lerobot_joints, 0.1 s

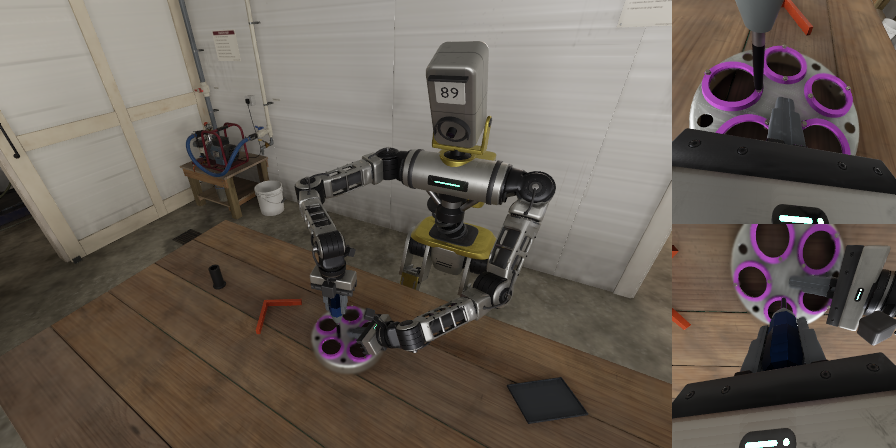R joints 86 31 -87 82 86 -90 37, 512 -148 178, 0 0 -100, -25 97 0, 33. L joints 34 -4 -32 61 70 -68 107, 477 -124 49, -3 -86 -51, -100 3 -1, 0. Torso joints 409. Base. Camera 1021 246 854, -68 -50 -54, -55 83 -7
{"right_j1.pos": 85.8, "right_j2.pos": 31.0, "right_j3.pos": -86.7, "right_j4.pos": 82.1, "right_j5.pos": 86.3, "right_j6.pos": -90.5, "right_j7.pos": 36.6, "right_grip.pos": 30, "left_j1.pos": 33.8, "left_j2.pos": -3.7, "left_j3.pos": -32.1, "left_j4.pos": 61.0, "left_j5.pos": 69.7, "left_j6.pos": -67.6, "left_j7.pos": 106.6, "left_grip.pos": 0, "t1.pos": 409.0, "forward.pos": 0.0, "left.pos": 0.0, "turn_left.pos": 0.0}

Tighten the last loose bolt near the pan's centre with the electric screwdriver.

{"right_j1.pos": 85.5, "right_j2.pos": 31.0, "right_j3.pos": -86.8, "right_j4.pos": 82.0, "right_j5.pos": 86.1, "right_j6.pos": -90.2, "right_j7.pos": 36.6, "right_grip.pos": 21, "left_j1.pos": 33.8, "left_j2.pos": -3.6, "left_j3.pos": -32.3, "left_j4.pos": 60.4, "left_j5.pos": 69.3, "left_j6.pos": -67.6, "left_j7.pos": 106.6, "left_grip.pos": 0, "t1.pos": 408.7, "forward.pos": -0.1, "left.pos": 0.0, "turn_left.pos": 0.0}
